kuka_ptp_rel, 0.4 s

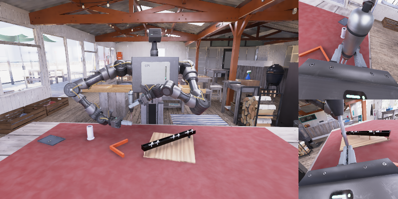R joints 37 68 -118 118 34 30 -147, 282 -200 93, 34 94 -4, 94 -34 0, 3. L joints 52 3 -70 124 -56 -32 -100, 286 -191 224, -8 -88 -47, -100 9 0, 35. Torso joints 735. Base. Camera 1359 -188 527, -96 11 -24, 11 99 0

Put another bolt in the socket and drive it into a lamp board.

R: PTP_REL {A1 -0.15, A2 -0.27, A3 0.16, A4 -0.59, A5 0.32, A6 1.18, A7 0.58}
R: GRIP(17.6)
L: PTP_REL {A1 0.01, A2 -0.03, A3 0.00, A4 -0.06, A5 0.00, A6 0.02, A7 -0.01}
L: GRIP(0.5)
